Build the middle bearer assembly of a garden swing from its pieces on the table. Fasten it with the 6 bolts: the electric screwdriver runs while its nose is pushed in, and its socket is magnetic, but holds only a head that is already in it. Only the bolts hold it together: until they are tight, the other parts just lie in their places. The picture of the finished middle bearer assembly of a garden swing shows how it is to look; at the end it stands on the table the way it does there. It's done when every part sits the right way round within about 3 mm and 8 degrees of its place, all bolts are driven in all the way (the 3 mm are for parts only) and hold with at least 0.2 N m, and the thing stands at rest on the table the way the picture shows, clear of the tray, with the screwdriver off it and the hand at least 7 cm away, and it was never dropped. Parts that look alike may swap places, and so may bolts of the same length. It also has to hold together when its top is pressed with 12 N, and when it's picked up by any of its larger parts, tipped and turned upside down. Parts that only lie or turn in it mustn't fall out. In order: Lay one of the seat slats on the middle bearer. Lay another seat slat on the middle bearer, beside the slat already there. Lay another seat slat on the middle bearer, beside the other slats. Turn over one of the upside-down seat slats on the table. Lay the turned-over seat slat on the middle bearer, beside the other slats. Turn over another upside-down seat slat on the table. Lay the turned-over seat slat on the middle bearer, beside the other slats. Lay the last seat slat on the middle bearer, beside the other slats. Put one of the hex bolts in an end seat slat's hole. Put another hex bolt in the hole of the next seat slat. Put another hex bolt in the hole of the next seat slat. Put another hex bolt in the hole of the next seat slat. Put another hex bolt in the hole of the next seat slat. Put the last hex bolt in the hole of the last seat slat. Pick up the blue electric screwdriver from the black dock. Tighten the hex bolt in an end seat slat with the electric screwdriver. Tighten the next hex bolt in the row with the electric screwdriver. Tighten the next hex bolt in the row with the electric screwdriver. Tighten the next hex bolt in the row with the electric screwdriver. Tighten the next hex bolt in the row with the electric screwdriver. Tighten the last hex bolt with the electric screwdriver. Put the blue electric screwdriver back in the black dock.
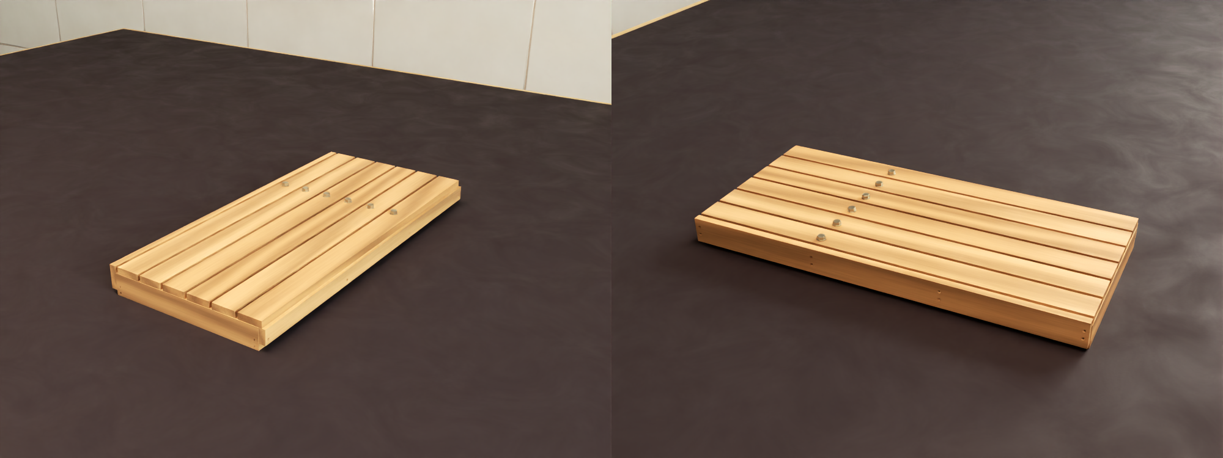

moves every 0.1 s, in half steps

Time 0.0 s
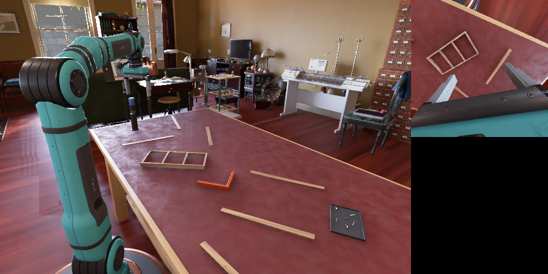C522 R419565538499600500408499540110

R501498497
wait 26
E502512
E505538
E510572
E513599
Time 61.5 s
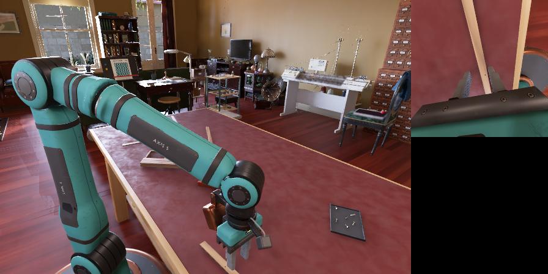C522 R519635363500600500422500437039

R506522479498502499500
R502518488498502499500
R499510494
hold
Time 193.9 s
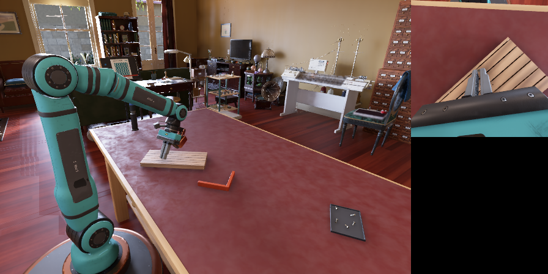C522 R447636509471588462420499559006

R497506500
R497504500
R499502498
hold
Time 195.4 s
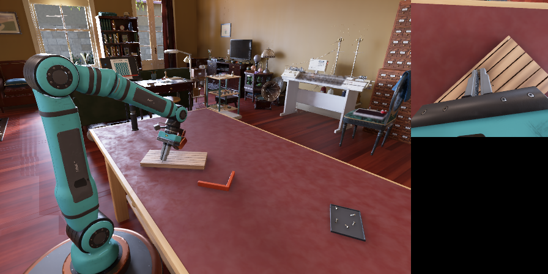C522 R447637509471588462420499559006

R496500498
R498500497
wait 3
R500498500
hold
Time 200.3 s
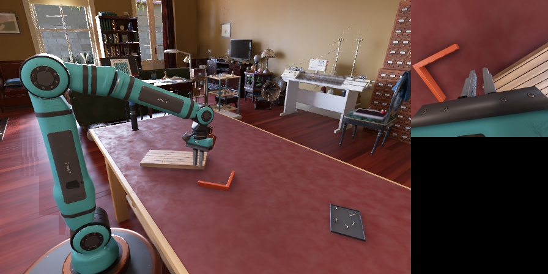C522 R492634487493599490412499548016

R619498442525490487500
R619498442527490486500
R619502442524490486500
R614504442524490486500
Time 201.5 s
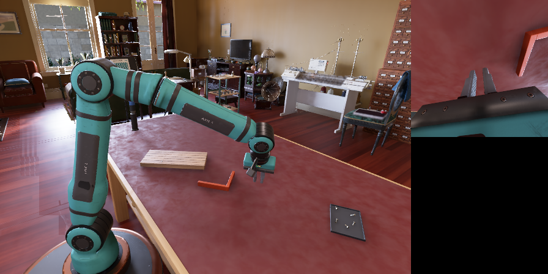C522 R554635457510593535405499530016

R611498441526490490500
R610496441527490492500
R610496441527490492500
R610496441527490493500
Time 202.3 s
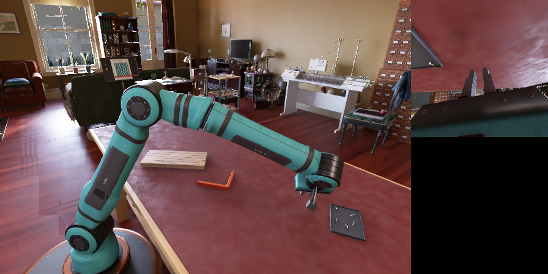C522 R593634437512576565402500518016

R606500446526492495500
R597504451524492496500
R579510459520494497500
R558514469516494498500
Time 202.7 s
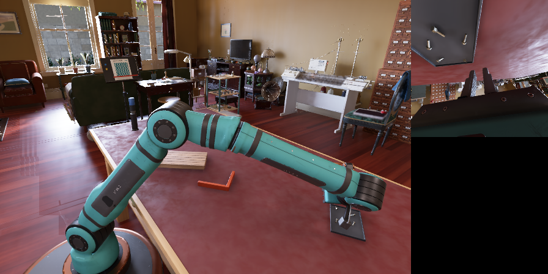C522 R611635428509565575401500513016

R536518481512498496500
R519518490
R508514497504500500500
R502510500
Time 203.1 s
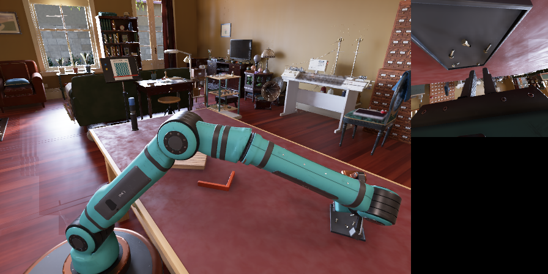C522 R616639425509561578401500512016

hold
hold
hold
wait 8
R498498500500502498503
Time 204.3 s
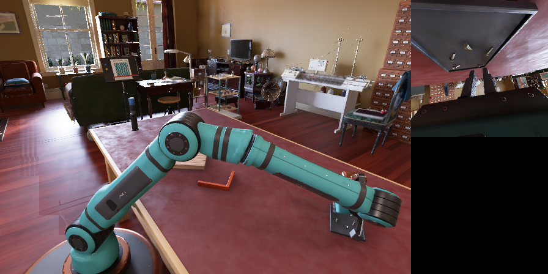C522 R616640425509561579401500512016

R498500504500504498500
R499504508500510498494
R500508512498514500500
R500510512498514500500
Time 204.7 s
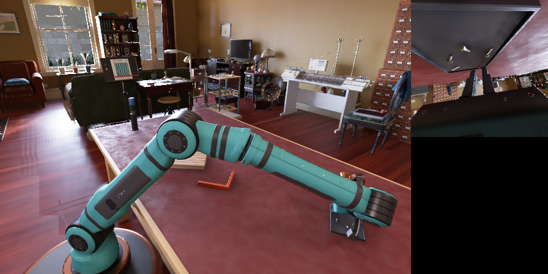C522 R617641427513561578401500516013

R498510511498510500500
R499508506
R498504502
R500502500500502500503
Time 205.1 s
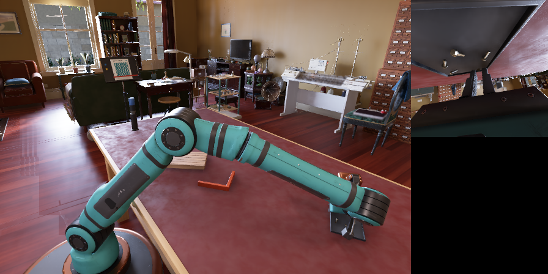C522 R617643428516562577402500521013

hold
R498498498502500500494
hold
hold
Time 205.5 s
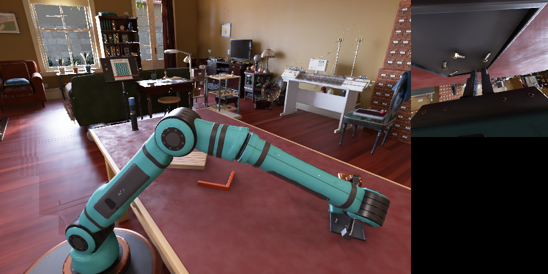C522 R617643428517562577402500521010

R498498500500500498497
hold
R498498500500500500497
hold
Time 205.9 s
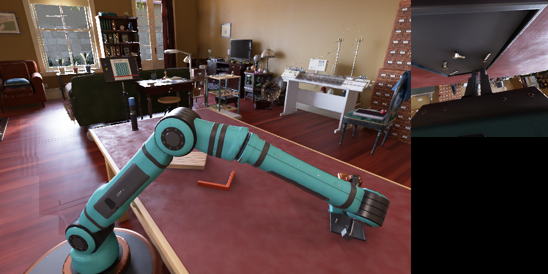C522 R617643428517561577402501521006

hold
R498496498
R498490498
R496480493
R493470485
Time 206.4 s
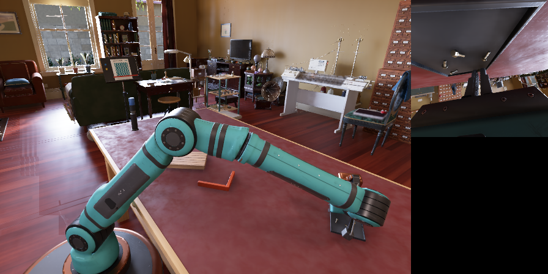C522 R617642428516561577402500521006

R489466478
R487470478
R490480484
R494488491
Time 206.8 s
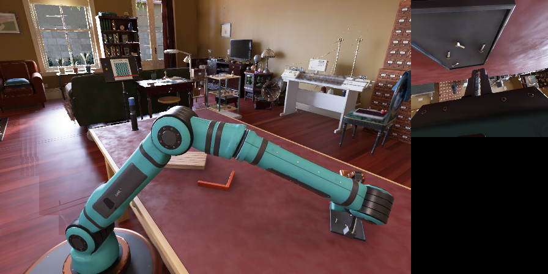C522 R615638425517561577402500521006

hold
hold
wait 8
R492494502498500500500
R487492505
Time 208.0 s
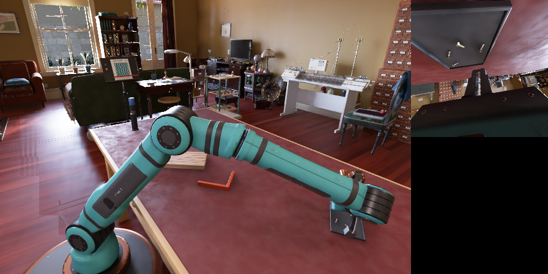C522 R615637424516562577402500521006

R472488514494502499500
R456488522490502500500
R434486535484502503500
R418486545480502504500
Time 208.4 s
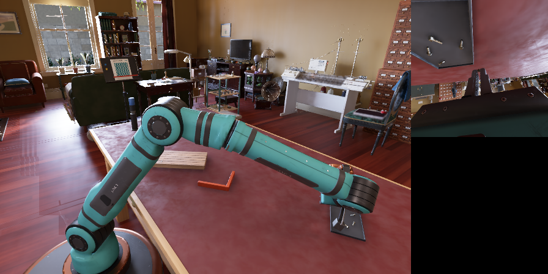C522 R607635429516567573402500522006

R403490553477502505500
R392492557475502506500
R385494562473502506500
R382494559473504506500
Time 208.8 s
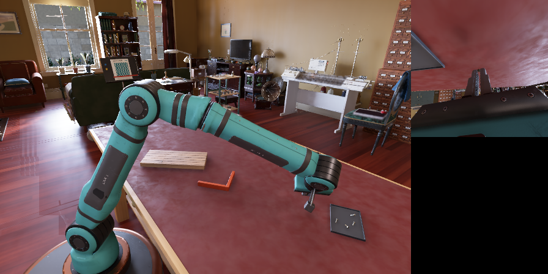C522 R588635439515577562403501523006

R384494559473504507500
R386494555475504506500
R387496558475502508500
R387498558475502508500
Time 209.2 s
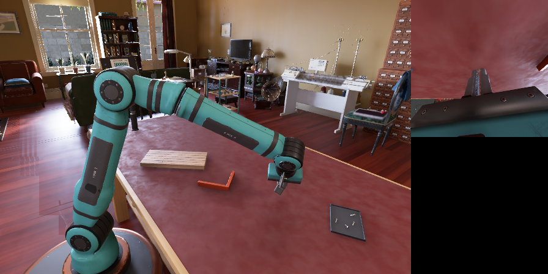C522 R571634448514585550403501525006

R389498558473502509500
R390494560473502507500
R390492561473504507500
R388492560475504507500
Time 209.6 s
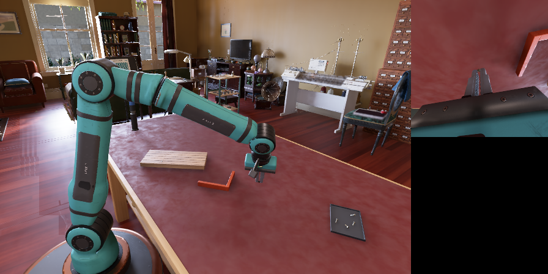C522 R550634460510594534404500527006

R387494557475504507500
R385496556475502507500
R386494559476502509500
R389494561476502509500
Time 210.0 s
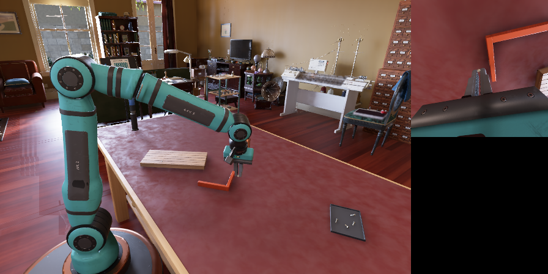C522 R530634470506598519404500529006

R389492561476502509500
R388494559473502508500
R386492558473504508500
R386492559475504508500
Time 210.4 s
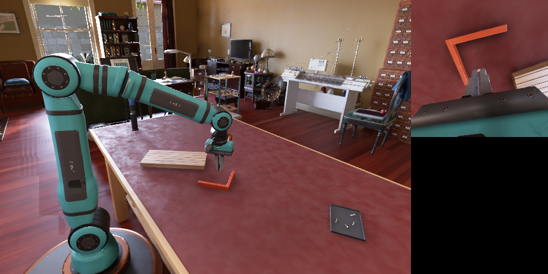C522 R514633480502600505405501530006

R386492557476504510500
R386492558476502510500
R389492558476502510500
R389492560476504510500
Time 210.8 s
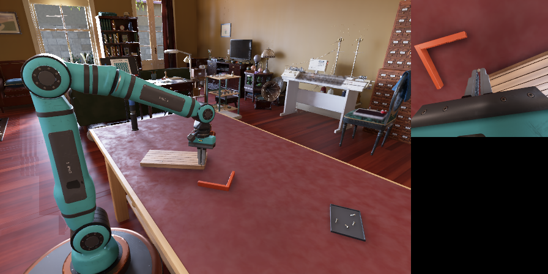C522 R492632491497599488405501532006

R390492560476504510500
R388492562476504510500
R386490561476504511500
R385490560476504511500
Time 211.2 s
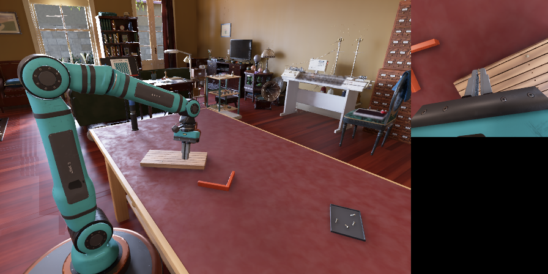C522 R475631500492597475406501534006

R388492560477504513500
R392496559477504513500
R402502551479504512500
R417506542482502509500
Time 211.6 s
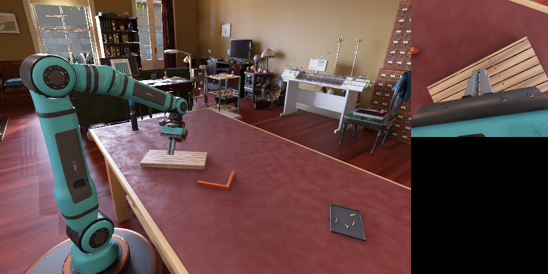C522 R454631511485591460407500536006

R439514530488502507500
R459518522491502505500
R477520513
R490520506
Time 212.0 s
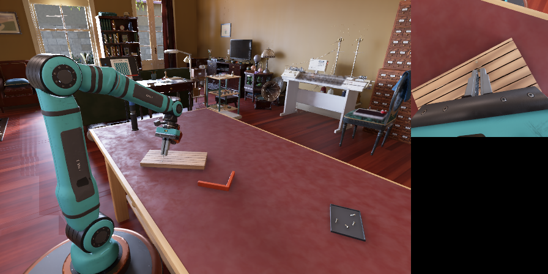C522 R448634515483588456407500537006

R496514500
hold
hold
hold
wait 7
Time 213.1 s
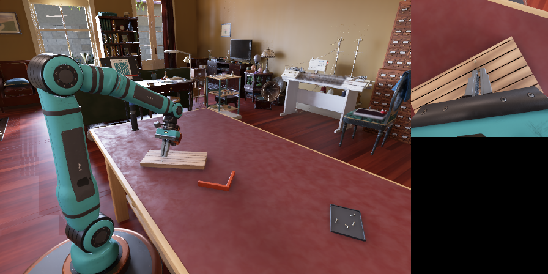C522 R447636515482588456407500537006

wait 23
R497500499
R497502499
hold
R499502498
hold
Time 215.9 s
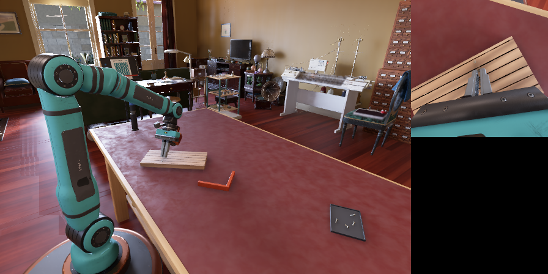C522 R447637515482588456407500537006

hold
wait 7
R500500500
hold
R500502500
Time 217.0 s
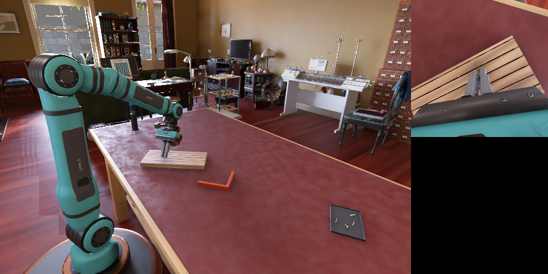C522 R447637515482588456407500537006

R497500499
hold
R497498497
R499500498
hold
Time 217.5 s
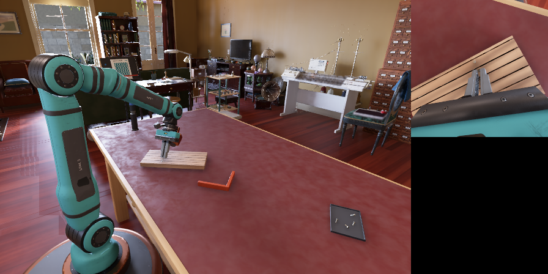C522 R447637515482588456407500537006

R502500499
hold
R502500499
R500500500
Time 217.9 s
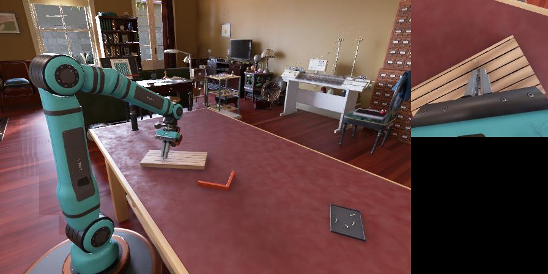C522 R447638515482588456407500537006

hold
R498498501
R497498499
hold
R497500499
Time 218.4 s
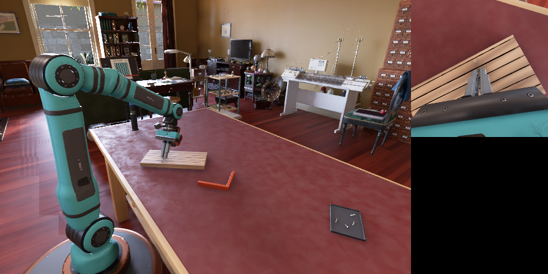C522 R447638515482588456407500537006

hold
R497502499
hold
hold
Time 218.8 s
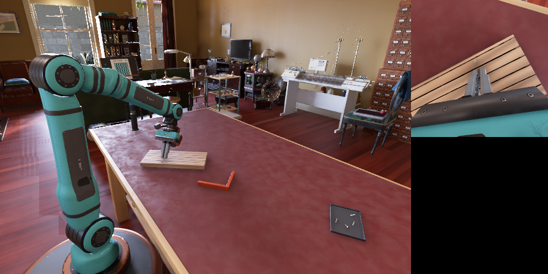C522 R447638515482588456407500537006

hold
hold
hold
hold
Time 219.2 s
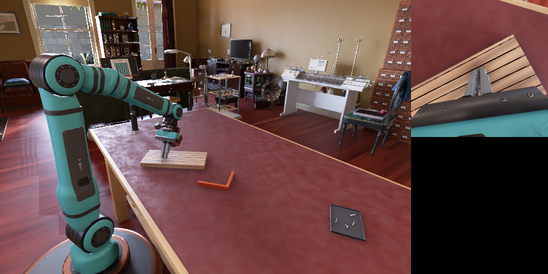C522 R447638515482588456407500537006

hold
hold
hold
R499498498500500500505
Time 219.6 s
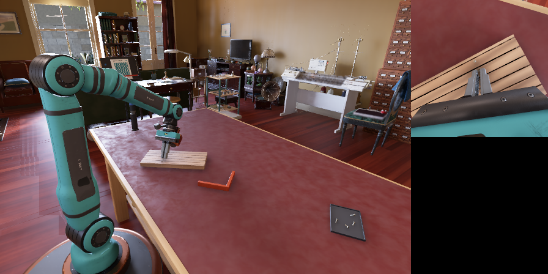C522 R447638515482588456407500537006

hold
R499496498
hold
hold
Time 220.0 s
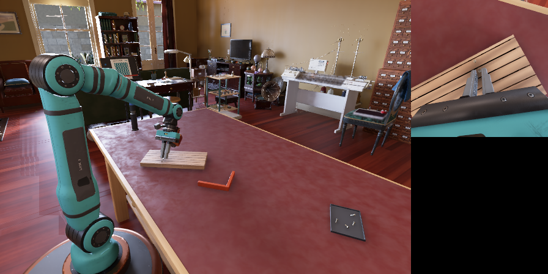C522 R447638515482588456407500537011

hold
hold
hold
hold
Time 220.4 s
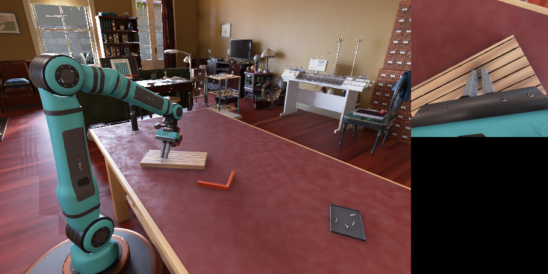C522 R447638515482588456407500537011

hold
R500494500
R500490500500500500503
R503482497502500499500
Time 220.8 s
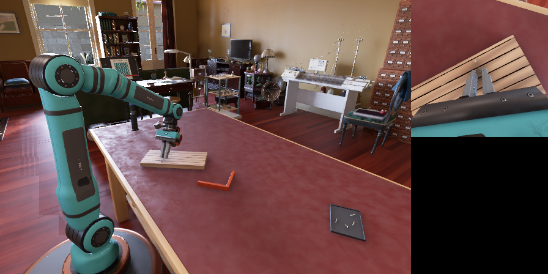C522 R447638515482588456407500537012

R510476492
R523474482506498498500
R540478469509496496500
R562486454515494494500
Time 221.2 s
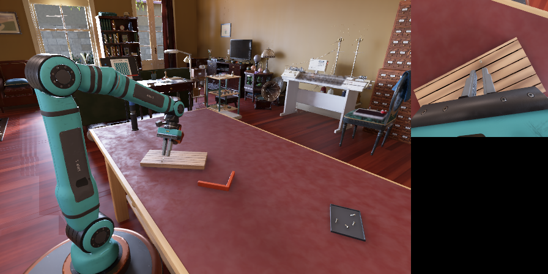C522 R451634513484589458407500536014

R578492442519494493505
R594498433522492492500
R604500428523492492497
R609502425525490491500
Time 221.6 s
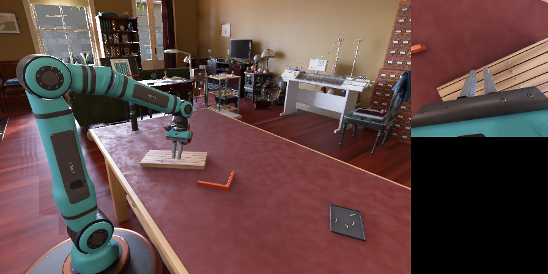C522 R466633502488594469405499532016

R610504427525490492500
R609504427524490490500
R607506427524492490500
R608504427524492491500
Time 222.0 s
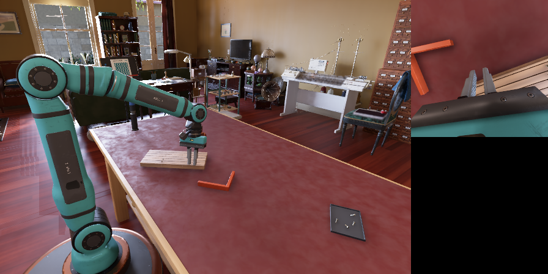C522 R485634490494598483404498527016

R608502426525492491500
R611500427525490491500
R611500426525490492500
R612500426525490492500
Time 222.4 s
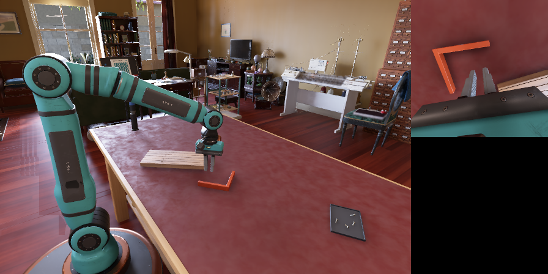C522 R505635477498600498402499522016

R611500426525492492500
R612498428525492493500
R610498428525492493500
R609498427525492493500
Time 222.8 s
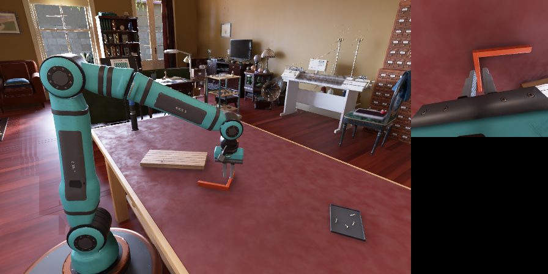C522 R524635465501599514401499517016

R605500427525492494500
R604500427526492496500
R603500428526492496500
R603498428526492497500
